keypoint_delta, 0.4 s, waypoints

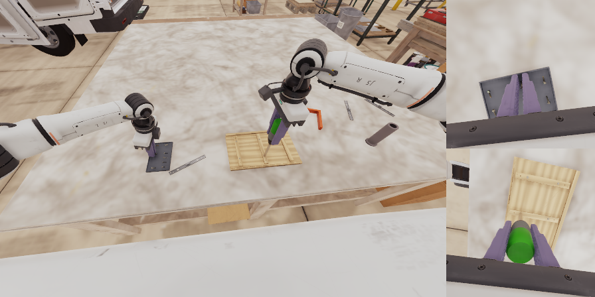R 178 411 336, -1 100 1, -15 -1 99, 38. L -311 545 354, -24 97 0, -2 0 100, 8. Base. Camera 564, 0 82 57, 100 0 0

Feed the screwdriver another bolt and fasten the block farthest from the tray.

R501504501497499508502500488 L500502500500500504500500496 B500500500
